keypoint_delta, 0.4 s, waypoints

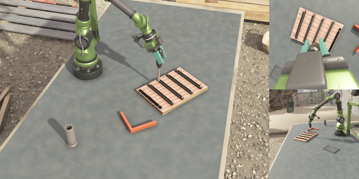R 118 1012 1376, 45 88 -16, -35 1 -94, 34. Camera 1203, -1 66 75, 100 2 0

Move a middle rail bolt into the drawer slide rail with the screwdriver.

R503508530487500467511500532
